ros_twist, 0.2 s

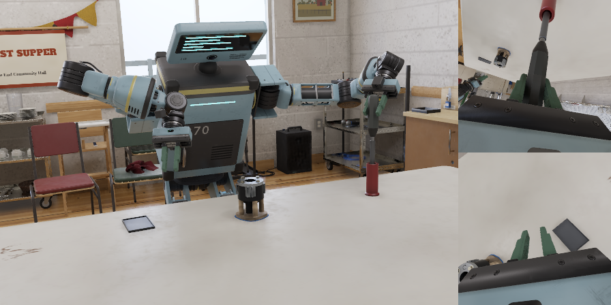R 511 -235 937, 58 -24 -78, -40 -91 -2, 23. L 515 442 1045, 39 -60 -70, 84 55 -1, 32. Base. Camera 1865 -479 1247, -93 29 -20, 31 95 -5

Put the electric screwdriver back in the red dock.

right_twist: {linear: {x: 0.000, y: 0.000, z: 0.000}, angular: {x: 0.00, y: 0.00, z: 0.00}}
right_gripper: {position: 0.023}
left_twist: {linear: {x: 0.003, y: -0.001, z: -0.107}, angular: {x: 0.00, y: 0.00, z: 0.00}}
left_gripper: {position: 0.000}
cmd_vel: {linear: {x: 0.000, y: 0.000}, angular: {z: 0.00}}
